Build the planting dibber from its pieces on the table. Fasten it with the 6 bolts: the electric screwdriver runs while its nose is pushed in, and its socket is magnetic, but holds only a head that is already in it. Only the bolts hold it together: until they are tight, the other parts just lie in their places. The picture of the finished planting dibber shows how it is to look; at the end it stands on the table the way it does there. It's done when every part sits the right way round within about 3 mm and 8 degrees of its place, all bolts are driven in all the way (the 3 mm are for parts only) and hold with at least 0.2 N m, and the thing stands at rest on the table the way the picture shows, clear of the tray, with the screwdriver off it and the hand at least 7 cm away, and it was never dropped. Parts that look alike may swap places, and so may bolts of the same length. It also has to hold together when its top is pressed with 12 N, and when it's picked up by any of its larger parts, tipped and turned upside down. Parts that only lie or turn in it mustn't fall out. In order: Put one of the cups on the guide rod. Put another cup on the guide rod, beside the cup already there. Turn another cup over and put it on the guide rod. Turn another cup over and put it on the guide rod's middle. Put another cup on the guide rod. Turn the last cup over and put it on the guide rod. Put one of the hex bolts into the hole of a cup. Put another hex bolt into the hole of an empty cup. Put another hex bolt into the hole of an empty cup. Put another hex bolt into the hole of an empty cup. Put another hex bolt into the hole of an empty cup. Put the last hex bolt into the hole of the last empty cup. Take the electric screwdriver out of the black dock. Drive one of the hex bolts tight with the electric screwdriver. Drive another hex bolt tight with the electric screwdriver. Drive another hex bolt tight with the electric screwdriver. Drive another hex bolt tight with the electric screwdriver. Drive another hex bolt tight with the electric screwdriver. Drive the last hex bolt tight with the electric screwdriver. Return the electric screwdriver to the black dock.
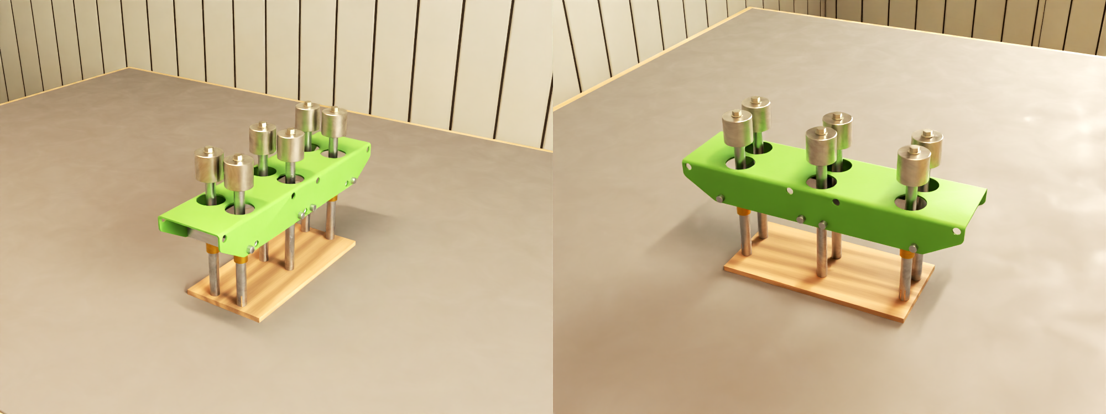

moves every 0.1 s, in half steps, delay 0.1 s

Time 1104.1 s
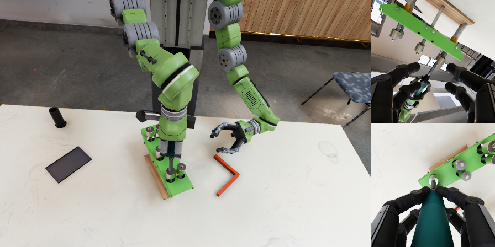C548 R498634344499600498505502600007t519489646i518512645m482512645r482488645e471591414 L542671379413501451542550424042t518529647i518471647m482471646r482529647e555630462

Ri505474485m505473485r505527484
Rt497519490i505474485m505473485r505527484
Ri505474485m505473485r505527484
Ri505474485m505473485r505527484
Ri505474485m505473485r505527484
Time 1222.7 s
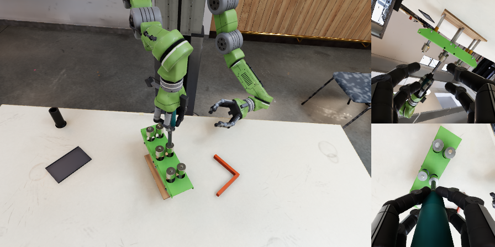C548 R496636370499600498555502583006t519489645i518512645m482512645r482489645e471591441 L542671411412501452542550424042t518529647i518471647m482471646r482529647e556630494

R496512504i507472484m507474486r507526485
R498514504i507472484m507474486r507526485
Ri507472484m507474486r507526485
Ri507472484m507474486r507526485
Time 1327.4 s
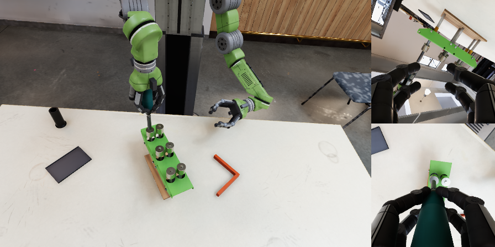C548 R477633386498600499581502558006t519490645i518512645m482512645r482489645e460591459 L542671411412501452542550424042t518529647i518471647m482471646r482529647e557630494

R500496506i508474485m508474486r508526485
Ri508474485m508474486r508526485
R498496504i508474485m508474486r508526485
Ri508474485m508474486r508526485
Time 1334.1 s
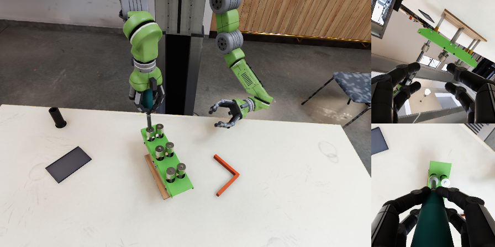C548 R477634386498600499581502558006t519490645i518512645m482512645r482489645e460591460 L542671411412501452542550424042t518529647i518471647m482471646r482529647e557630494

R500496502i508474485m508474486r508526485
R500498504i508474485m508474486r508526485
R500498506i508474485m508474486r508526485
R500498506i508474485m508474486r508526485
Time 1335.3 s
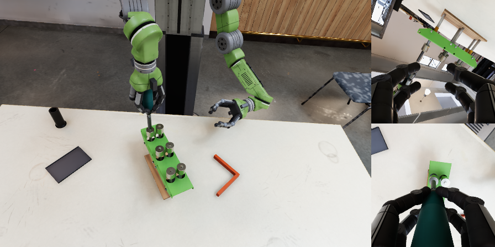C548 R477634386498600499581502558006t519489645i518512645m482512645r482489645e460591459 L542671411412501452542550424042t518529647i518471647m482471646r482529647e557630494

Ri508474485m508474486r508526485
Ri508474485m508474486r508526485
Ri508474485m508474486r508526485
Ri508474485m508474486r508526485
Ri508474485m508474486r508526485
Ri508474485m508474486r508526485
Ri508474485m508474486r508526485
Ri508474485m508474486r508526485
Ri508474485m508474486r508526485
Ri508474485m508474486r508526485
Ri508474485m508474486r508526485
Ri508474485m508474486r508526485
Ri508474485m508474486r508526485
Ri508474485m508474486r508526485
Ri508474485m508474486r508526485
Ri508474485m508474486r508526485
Ri508474485m508474486r508526485
Ri508474485m508474486r508526485
Ri508474485m508474486r508526485
Ri508474485m508474486r508526485
Ri508474485m508474486r508526485
Ri508474485m508474486r508526485
Ri508474485m508474486r508526485
Ri508474485m508474486r508526485
Ri508474485m508474486r508526485
Ri508474485m508474486r508526485
Ri508474485m508474486r508526485
Ri508474485m508474486r508526485
Ri508474485m508474486r508526485
Ri508474485m508474486r508526485
Ri508474485m508474486r508526485
Ri508474485m508474486r508526485
Ri508474485m508474486r508526485
Ri508474485m508474486r508526485
Ri508474486m508474486r508526485
Ri508474486m508474486r508526485
Ri508474485m508474486r508526485
Ri508474485m508474486r508526485
Ri508474485m508474486r508526485
Ri508474485m508474486r508526485
Ri508474486m508474486r508526485
Ri508474486m508474486r508526485
Ri508474485m508474486r508526485
Ri508474485m508474486r508526485
Ri508474485m508474486r508526485
Ri508474486m508474486r508526485
Ri508474486m508474486r508526485
Ri508474485m508474486r508526485
Ri508474485m508474486r508526485
Ri508474485m508474486r508526485
Ri508474486m508474486r508526485
Ri508474486m508474486r508526485
Ri508474485m508474486r508526485
Ri508474485m508474486r508526485
Ri508474485m508474486r508526485
Ri508474486m508474486r508526485
Ri508474486m508474486r508526485
Ri508474485m508474486r508526485
Ri508474485m508474486r508526485
Ri508474485m508474486r508526485
R498502502i508474486m508474486r508526485
R498504502i508474486m508474486r508526485
R498508502i508474485m508474486r508526485
R498510502i508474485m508474486r508526485
R498512502i508474485m508474486r508526485
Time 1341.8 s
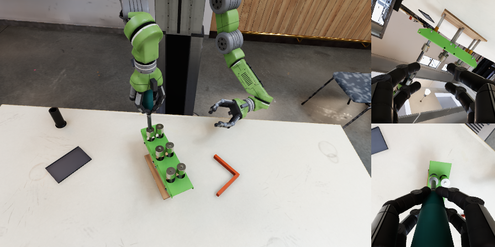C548 R477635386498600499581502558006t519490645i518512645m482512645r482489645e460592459 L542671411412501452542550424042t518529647i518471647m482471646r482529647e557630494

R498514502i508474486m508474486r508526485
R498516502i508474486m508474486r508526485
R496516502i508474486m508474486r508526485
Ri508474486m508474486r508526485
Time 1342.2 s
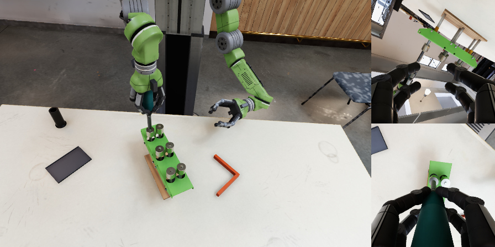C548 R477635386498600499581503558006t519490645i518512645m482512645r482489645e460592459 L542671411412501452542550424042t518529647i518471647m482471646r482529647e557629494

Ri508474485m508474485r508526485
Ri508474485m508474485r508526485
Ri508474485m508474485r508526485
Ri508474486m508474486r508526485
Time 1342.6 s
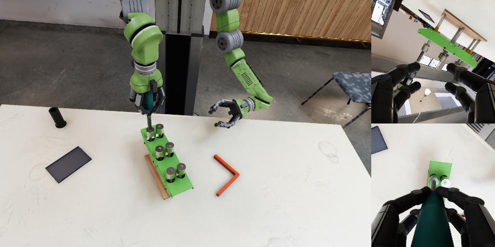C548 R477636386498600499581502558006t519490645i518512645m482512645r482489645e460592459 L542671411412501452542550424042t518529647i518471647m482471646r482529647e557629493

R496516504i508474486m508474486r508526485
Ri508474486m508474486r508526485
Ri508474486m508474486r508526485
Ri508474486m508474486r508526485
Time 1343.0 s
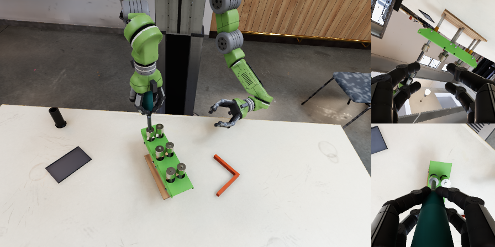C548 R477636386498600499581502558006t519490645i518512645m482512645r482489645e460593459 L542671411412501452542550424042t518529647i518471647m482471646r482529647e557629494

R496516504i508474486m508474486r508526485
Ri508474486m508474486r508526485
Ri508474486m508474486r508526485
Ri508474486m508474486r508526485
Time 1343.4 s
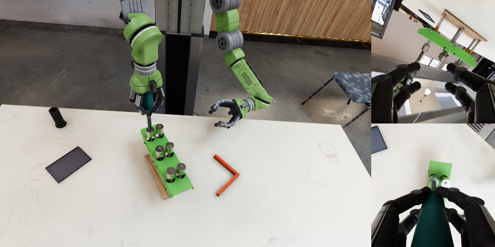C548 R477636386498600498581502558006t519490645i518512645m482512645r482489645e460593460 L542671411412501452542550424042t518529647i518471647m482471646r482529647e557629494

R496516504i508474486m508474486r508526485
Ri508474486m508474486r508526485
R496516502i508474486m508474486r508526485
Ri508474486m508474486r508526485
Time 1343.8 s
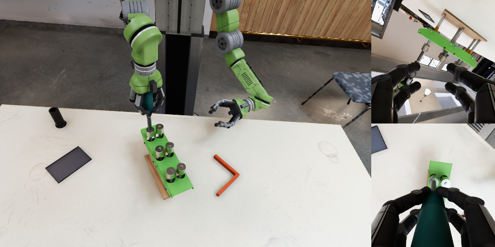C548 R477636387498600498581502558006t519490645i518512645m482512645r482489645e459593460 L542671411412501452542550424042t518529647i518471647m482471646r482529647e557630494

Ri508474486m508474486r508526485
R498516502i508474486m508474486r508526486
R496516504i508474486m508474486r508526486
Ri508474486m508474486r508526485
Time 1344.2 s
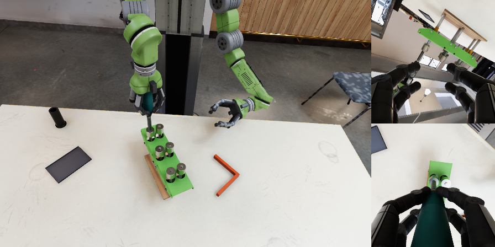C548 R477637386498600499581502558006t519490645i518512645m482512645r482489645e459593459 L542671411412501452542550424042t518529647i518471647m482471646r482529647e557629493

Ri508474486m508474486r508526485
R496516504i508474486m508474486r508526485
Ri508474486m508474486r508526486
Ri508474486m508473486r508525486
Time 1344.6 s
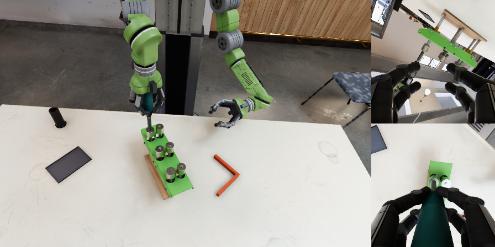C548 R477637386498600498581502558006t518489645i518512645m482512645r482489644e459593460 L542671411412501452542550424042t518529647i518471647m482471646r482529647e557630494

Ri508474486m508473486r508526486
Ri508474486m508474486r508526486
Ri508474486m508474486r508526486
Ri508474486m508474486r508526486
Ri508474486m508473486r508526486
Ri508474486m508473486r508526486
Ri508474486m508473486r508526486
Ri508474486m508473486r508526486
Ri508474486m508473486r508526486
Ri508474486m508473486r508526486
Ri508474486m508473486r508526486
Ri508474486m508473486r508526486
Ri508474486m508473486r508526486
Ri508474486m508473486r508526486
Ri508474486m508473486r508526486
Ri508474486m508473486r508526486
Ri508474486m508473486r508526486
Ri508474486m508473486r508526486
Ri508474486m508473486r508526486
Ri508474486m508473486r508526486
Ri508474486m508473486r508526486
Ri508474486m508473486r508526486
Ri508474486m508473486r508526486
Ri508474486m508473486r508526486
Ri508474486m508473486r508526486
Ri508474486m508473486r508526486
Ri508474486m508473486r508526486
Ri508474486m508473486r508526486
Ri508474486m508473486r508526486
Ri508474486m508473486r508526486
Ri508474486m508473486r508526486
Ri508474486m508473486r508526486
Ri508474486m508473486r508526486
Ri508474486m508473486r508526486
Ri508474486m508473486r508526486
Ri508474486m508473486r508526486
Ri508474486m508473486r508526486
Ri508474486m508473486r508526486
Ri508474486m508473486r508526486
Ri508474486m508473486r508526486
Ri508474486m508473486r508526486
Ri508474486m508473486r508526486
Ri508474486m508473486r508526486
Ri508474486m508473486r508526486
Ri508474486m508473486r508526486
Ri508474486m508473486r508526486
Ri508474486m508473486r508526486
Ri508474486m508473486r508526486
Ri508474486m508473486r508526486
Ri508474486m508473486r508526486
Ri508474486m508473486r508526486
Ri508474486m508473486r508526486
Ri508474486m508473486r508526486
Ri508474486m508473486r508526486
Ri508474486m508473486r508526486
Ri508474486m508473486r508526486
Ri508474486m508473486r508526486
Ri508474486m508473486r508526486
Ri508474486m508473486r508526486
Ri508474486m508473486r508526486
Ri508474486m508473486r508526486
Ri508474486m508473486r508526486
Ri508474486m508473486r508526486
Ri508474486m508473486r508526486
Ri508474486m508473486r508526486
Ri508474486m508473486r508526486
Ri508474486m508473486r508526486
Ri508474486m508473486r508526486
R496508504i508474486m508473486r508526486
R498498504i508474486m508473486r508526486
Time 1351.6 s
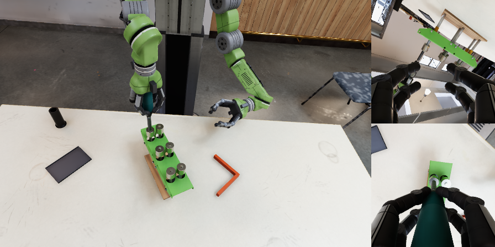C548 R477637386498600498581502558006t518490645i518512645m482512645r482489644e459593460 L542671411412501452542550424042t518529647i518471647m482471646r482529647e557630494

R498488502i508474485m508473485r508526485
R496480502i508474485m508473485r508526485
R496474502i508474485m508473485r508526485
R498466504i508474485m508473485r508526485
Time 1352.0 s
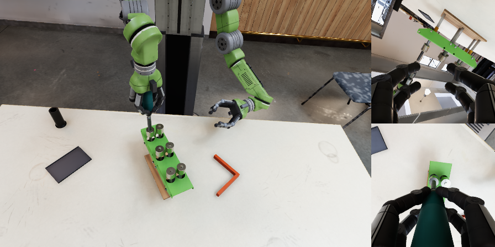C548 R477635386498600499581502558006t518490645i518512645m482512645r482489645e459592460 L542671411412501452542550424042t518529647i518471647m482471646r482529647e557630494

R498472504i508474485m508473485r508526485
R498480502i508474485m508473485r508526485
Ri508474485m508473485r508526485
R500494500i508474485m508473485r508526485
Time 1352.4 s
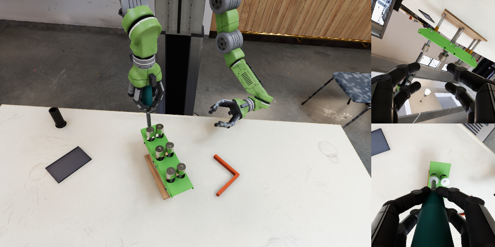C548 R476630387498600499581502558006t518490645i518512645m482512645r482489645e460589459 L542671411412501452542550424042t518529647i518471647m482471646r482529647e556630494

Ri508474485m508473485r508526485
R498496504i508474485m508473485r508526485
Ri508474485m508473485r508526485
Ri508474485m508473485r508526485
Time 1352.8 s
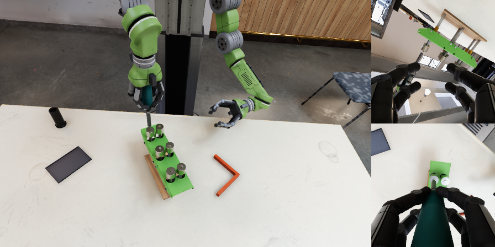C548 R476630386498600499581502558006t518490645i518512645m482512645r482489645e460589459 L542671411412501452542550424042t518529647i518471647m482471646r482529647e557630494

Ri508474485m508473485r508526485
Ri508474485m508473485r508526485
Ri508474485m508473485r508526485
Ri508474485m508473485r508526485
Ri508474485m508473485r508526485
Ri508474485m508473485r508526485
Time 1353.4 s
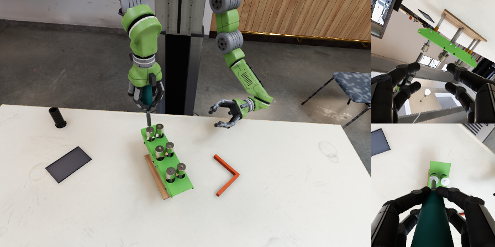C548 R476630386498600499581502558006t518490645i518512645m482512645r482489645e460589459 L542671411412501452542550424042t518529647i518471647m482471646r482529647e557630494

Ri508474485m508473485r508526485
Ri508474485m508473485r508526485
Ri508474485m508473485r508526485
Ri508474485m508473485r508526485
Ri508474485m508473485r508526485
Ri508474485m508473485r508526485
Ri508474485m508473485r508526485
Ri508474485m508473485r508526485
Ri508474485m508473485r508526485
Ri508474485m508473485r508526485
Ri508474485m508473485r508526485
Ri508474485m508473485r508526485
Ri508474485m508473485r508526485
Ri508474485m508473485r508526485
Ri508474485m508473485r508526485
Ri508474485m508473485r508526485
Ri508474485m508473485r508526485
Ri508474485m508473485r508526485
Ri508474485m508473485r508526485
Ri508474485m508473485r508526485
Ri508474485m508473485r508526485
Ri508474485m508473485r508526485
Ri508474486m508473485r508526485
Ri508474486m508473485r508526485
Ri508474485m508473485r508526485
Ri508474485m508473485r508526485
Ri508474485m508473485r508526485
Ri508474485m508473485r508526485
Ri508474485m508473485r508526485
Ri508474485m508473485r508526485
Ri508474485m508473485r508526485
Ri508474485m508473485r508526485
Ri508474485m508473485r508526485
Ri508474485m508473485r508526485
Ri508474486m508473485r508526485
Ri508474486m508473485r508526485
Ri508474485m508473485r508526485
Ri508474485m508473485r508526485
Ri508474485m508473485r508526485
Ri508474486m508473485r508526486
Ri508474486m508473485r508526486
Ri508474485m508473485r508526485
Ri508474485m508473485r508526485
Ri508474485m508473485r508526485
Ri508474486m508473485r508526485
Ri508474486m508473485r508526485
Ri508474485m508473485r508526485
Ri508474485m508473485r508526485
Ri508474485m508473485r508526485
Ri508474486m508473485r508526485
Ri508474486m508473485r508526485
Ri508474485m508473485r508526485
Ri508474485m508473485r508526485
Ri508474485m508473485r508526485
Ri508474486m508473485r508526485
Ri508474486m508473485r508526485
Ri508474486m508473485r508526485
Ri508474485m508473485r508526485
Ri508474485m508473485r508526485
Ri508474485m508473485r508526485
Ri508474486m508473485r508526485
Ri508474486m508473485r508526485
Ri508474486m508473485r508526485
Ri508474485m508473485r508526485
Ri508474485m508473485r508526485
Ri508474485m508473485r508526485
Ri508474486m508473485r508526485
Ri508474486m508473485r508526485
Ri508474486m508473485r508526485
Ri508474485m508473485r508526485
Ri508474485m508473485r508526485
Ri508474486m508473485r508526485
Ri508474486m508473485r508526485
Ri508474486m508473485r508526485
Ri508474486m508473485r508526485
Ri508474486m508473485r508526485
Ri508474486m508473485r508526485
Ri508474486m508473485r508526485
Ri508474486m508473485r508526485
Ri508474486m508473485r508526485
Ri508474486m508473485r508526485
Ri508474486m508473485r508526485
Ri508474486m508473485r508526485
Ri508474486m508473485r508526485
Ri508474486m508473485r508526485
Ri508474486m508473485r508526485
Ri508474486m508473485r508526485
Ri508474486m508473485r508526485
Ri508474486m508473485r508526485
Ri508474486m508473485r508526485
Ri508474486m508473485r508526485
Ri508474486m508473485r508526485
Ri508474486m508473485r508526485
Ri508474486m508473485r508526485
Ri508474486m508473485r508526485
Ri508474486m508473485r508526485
Ri508474486m508473485r508526485
Ri508474486m508473485r508526485
Ri508474486m508473485r508526485
Ri508474486m508473485r508526485
Ri508474486m508473485r508526485
Ri508474486m508473485r508526485
Ri508474486m508473485r508526485
Ri508474486m508473485r508526485
Ri508474486m508473485r508526485
Ri508474486m508473485r508526485
Ri508474486m508473485r508526485
Ri508474486m508473485r508526485
Ri508474486m508473485r508526485
Rt497519490i508474486m508473485r508526485
Ri508474486m508473485r508526485
Ri508474486m508473485r508526485
Ri508474486m508473485r508526485
Ri508474486m508473485r508526485
Ri508474486m508473485r508526485
Ri508474486m508473485r508526485
R494496504i508474486m508473485r508526485
R487492509i508474486m508473485r508526485
R471494516i508474486m508473485r508526485
R452502522i508474486m508473485r508526485
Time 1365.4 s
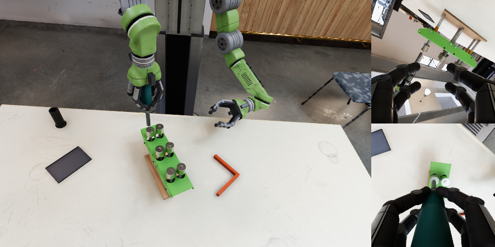C548 R475629387498600499581502558006t518490645i518512645m482512645r482489645e459589460 L542671411412501452542550424042t518529647i518471647m482471646r482529647e557630494

R430512526i508474486m508473485r508526485e470508529
R416518529i508474486m508473485r508526485 Le500504500
R406522532i508474486m508473485r508526485
R403524534i508474486m508473485r508526485
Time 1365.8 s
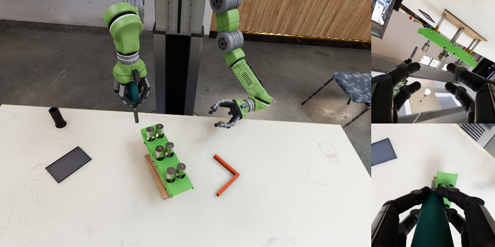C548 R462632392498600499581502558006t518490645i518512645m482512645r482489645e453591466 L542671411412501452542550424042t518529647i518471647m482471646r482529647e557629494

R401520536i508474486m508473485r508526485
R399520537i508474486m508473485r508526485
R399518539i508474486m508473485r508526485
R399518541i508474486m508473485r508526485e472504530
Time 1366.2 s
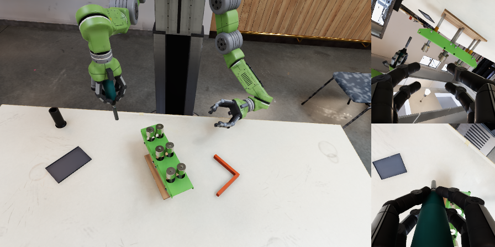C548 R441637399499600499581502558006t518490645i518512645m482512645r482489645e446595474 L542671411412501452542550424042t518529647i518471647m482471646r482529647e556630494

R399516539i508474486m508473485r508526485
R397516535i508474486m508473485r508526485
R396512533i508474486m508473485r508526485
R398508533i508474486m508473485r508526485
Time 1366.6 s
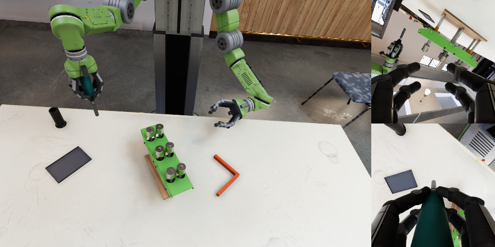C548 R419641407499600499581502558006t518490645i518512645m482512645r482489645e440596479 L542671411412501452542550424042t518529647i518471647m482471646r482529647e557629494

R399506535i508474486m508473485r508526485
R401504536i508474486m508473485r508526485
R401504536i508474486m508473485r508526485
R399504537i508474486m508473485r508526485
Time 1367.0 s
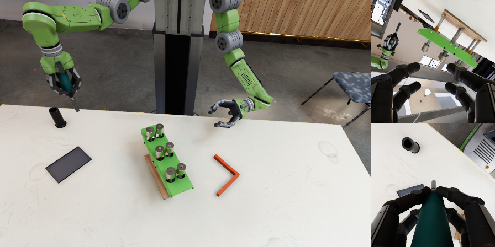C548 R397644414499600499581501558006t518490645i518512645m482512645r482489645e433596481 L542671411412501452542550424042t518529647i518471647m482471646r482529647e557629494

R401506538i508474486m508473485r508526485
R407506538i508474486m508473485r508526485
R419510535i508474486m508473485r508526485e466492499
R436516527i508474486m508473485r508526485 Le498504502
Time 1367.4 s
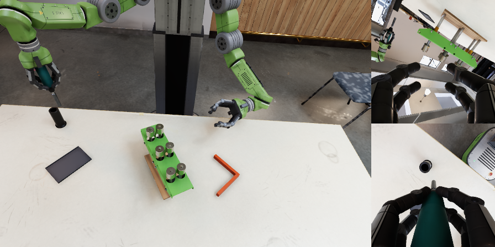C548 R376646421499600499581501558006t518490645i518512645m482512645r482489645e425596480 L542671411412501452542550424042t518529647i518471647m482471646r482529647e557629494

R459520517i508474486m508473485r508526485
R483522507i508474486m508473485r508526485
R498514502i508474486m508473485r508526485
Ri508474486m508473485r508526485
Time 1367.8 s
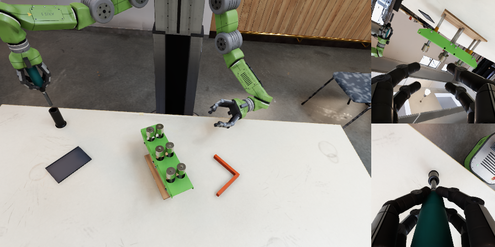C548 R366651425499600499581501558006t518490645i518512645m482512645r482489645e420596480 L542671411412501452542550424042t518529647i518471647m482471646r482529647e556630494

R504498502i508474486m508473485r508526485
Ri508474486m508473485r508526485
Ri508474486m508473485r508526485
Ri508474486m508473485r508526485
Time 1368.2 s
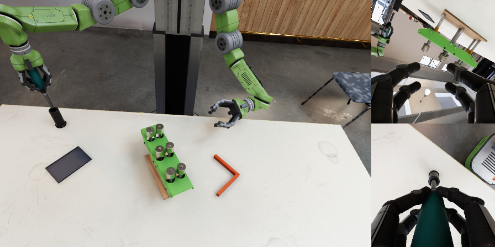C548 R366652425498600499581502558006t518490645i518512645m482512645r482489645e420597480 L542671411412501452542550424042t518529647i518471647m482471646r482529647e556630494

Ri508474486m508473485r508526485
Ri508474486m508473485r508526485
Ri508474486m508473485r508526485
Ri508474486m508473485r508526485
Ri508474486m508473485r508526485
Ri508474486m508473485r508526485
Ri508474486m508473485r508526485
Ri508474486m508473485r508526485
Ri508474486m508473485r508526485
Ri508474486m508473485r508526485
Ri508474486m508473485r508526485
Ri508474486m508473485r508526485
Ri508474486m508473485r508526485
Ri508474486m508473485r508526485
Ri508474486m508473485r508526485
Ri508474486m508473485r508526485
Ri508474486m508473485r508526485
Ri508474486m508473485r508526485
Ri508474486m508473485r508526485
Ri508474486m508473485r508526485
Ri508474486m508473485r508526485
Ri508474486m508473485r508526485
Ri508474486m508473485r508526485
Ri508474486m508473485r508526485
Ri508474486m508473485r508526485
Ri508474486m508473485r508526485
Ri508474486m508473485r508526485
Ri508474486m508473485r508526485
Ri508474486m508473485r508526485
Ri508474486m508473485r508526485
Ri508474486m508473485r508526485
Ri508474486m508473485r508526485
Ri508474486m508473485r508526485
Ri508474486m508473485r508526485
Ri508474486m508473485r508526485
Ri508474486m508473485r508526485
Ri508474486m508473485r508526485
Ri508474486m508473485r508526485
Ri508474486m508473485r508526485
Ri508474486m508473485r508526485
Ri508474486m508473485r508526485
Ri508474486m508473485r508526485
Ri508474486m508473485r508526485
R502498502i508474486m508473485r508526485
R504506502i508474486m508473485r508526485
R506518501i508474486m508473485r508526485
R506536501i508474486m508473485r508526485
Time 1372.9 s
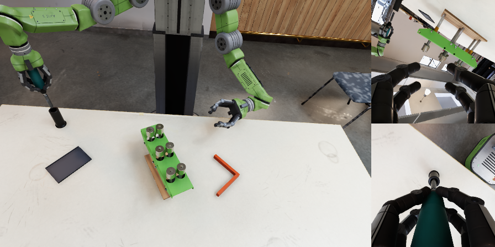C548 R366653425498600499581502558006t518490645i518512645m482512645r482489645e421598480 L542671411412501452542550424042t518529647i518471647m482471646r482529647e556630494

R504550500i508474486m508473485r508526485
R502560502i508474486m508473485r508526485
R502562502i508474486m508473485r508526485
R502564502i508474486m508473485r508526485
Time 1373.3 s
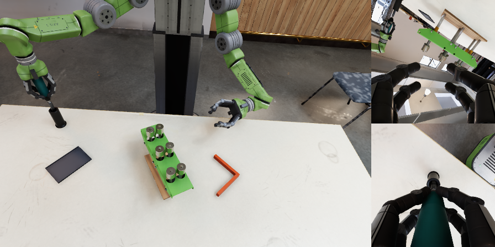C548 R367663425498600500581502558006t518490645i518512645m482512645r482489645e421602480 L542671411412501452542550424042t518529647i518471647m482471646r482529647e556630494

R500556502i508474486m508473485r508526485
R500540502i508474486m508473485r508526485
R500526502i508474486m508473485r508526485
R502516502i508474486m508473485r508526485
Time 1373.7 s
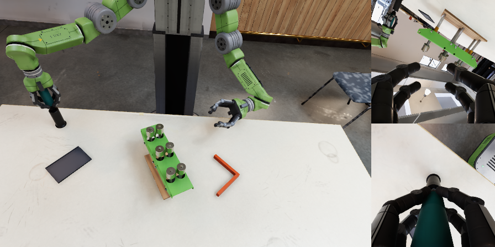C548 R367676425499600500581501558006t518490645i518512645m482512645r482489645e421607480 L542671411412501452542550424042t518529647i518471647m482471646r482529647e556630494

R502510502i508474486m508473485r508526485
Ri508474486m508473485r508526485
R500498502i508474486m508473485r508526485
R500498502i508474486m508473485r508526485
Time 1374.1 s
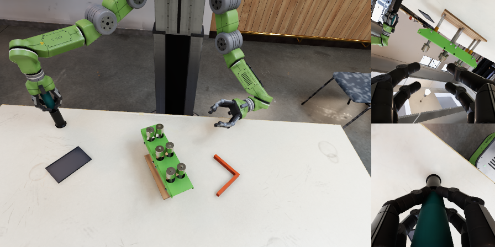C548 R367679424498600499581502558006t518490645i518512645m482512645r482489645e421608480 L542671411412501452542550424042t518529647i518471647m482471646r482529647e556630494

Ri508474486m508473485r508526485
Ri508474486m508473485r508526485
Ri508474486m508473485r508526485
Ri508474486m508473485r508526485
Ri508474486m508473485r508526485
Ri508474486m508473485r508526485
Ri508474486m508473485r508526485
Ri508474486m508473485r508526485
Ri508474486m508473485r508526485
Ri508474486m508473485r508526485
Ri508474486m508473485r508526485
Ri508474486m508473485r508526485
Ri508474486m508473485r508526485
Ri508474486m508473485r508526485
Ri508474486m508473485r508526485
Ri508474486m508473485r508526485
Ri508474486m508473485r508526485
Ri508474486m508473485r508526485
Ri508474486m508473485r508526485
Ri508474486m508473485r508526485
Ri508474486m508473485r508526485
Ri508474486m508473485r508526485
Ri508474486m508473485r508526485
Ri508474486m508473485r508526485
Ri508474486m508473485r508526485
Ri508474486m508473485r508526485
Ri508474486m508473485r508526485
Ri508474486m508473485r508526485
Ri508474486m508473485r508526485
Ri508474486m508473485r508526485
Ri508474486m508473485r508526485
Ri508474486m508473485r508526485
Ri508474486m508473485r508526485
Ri508474486m508473485r508526485
Ri508474486m508473485r508526485
Ri508474486m508473485r508526485
Ri508474486m508473485r508526485
Ri508474486m508473485r508526485
Ri508474486m508473485r508526485
Ri508474486m508473485r508526485
Ri508474486m508473485r508526485
Ri508474486m508473485r508526485
Ri508474486m508473485r508526485
Ri508474486m508473485r508526485
Ri508474486m508473485r508526485
Ri508474486m508473485r508526485
Ri508474486m508473485r508526485
Ri508474486m508473485r508526485
Ri508474486m508473485r508526485
Ri508474486m508473485r508526485
Ri508474486m508473485r508526486
Ri508474486m508473485r508526486
Ri508474486m508473485r508526485
Ri508474486m508473485r508526485
Ri508474486m508473485r508526485
Ri508474486m508473485r508526485
Ri508474486m508473485r508526486
Ri508474486m508473485r508526486
Ri508474486m508473485r508526485
Ri508474486m508473485r508526485
Ri508474486m508473485r508526485
Ri508474486m508473485r508526486
Ri508474486m508473485r508526486
Ri508474486m508473485r508526485
Ri508474486m508473485r508526485
Ri508474486m508473485r508526485
Ri508474486m508473485r508526486
Ri508474486m508473485r508526486
Ri508474486m508473485r508526485
R500500502t498516492i504478489m504477489r504522489
Rt499506498i503491497m503491497r503509497
Rt500499500i500501500m500501500r500499500
Rt500499500r500499500
Rt499498500i500501500m500502500r500499500
Rt499497500i500502500m500502500r500498500
Rt499493500i500505500m500506500r500494500
Rt499485501i500514501m500514501r500485501
